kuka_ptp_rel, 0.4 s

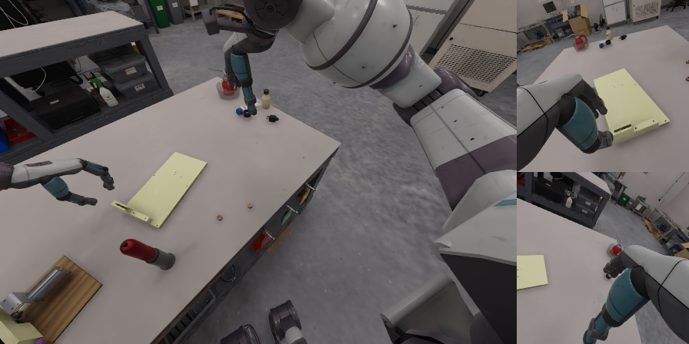R joints 98 51 -50 129 58 -103 62, 639 -172 344, 0 0 -100, 100 0 0, 119, tips 21 -13 152, 30 130 154, 6 130 155. L joints 54 57 -19 105 88 -76 -15, 652 318 129, -19 -19 -96, -70 71 0, 38, tips 22 -30 152, 30 -87 154, 6 -89 154. Torso joints 418. Base. Head -24 54. Camera 209 -29 601, 54 -24 -81, -41 -91 0

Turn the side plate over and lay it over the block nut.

L: PTP_REL {A1 -2.19, A2 -0.20, A3 -0.15, A4 0.20, A5 -0.88, A6 1.79, A7 -0.83}
L: GRIP(44.7)
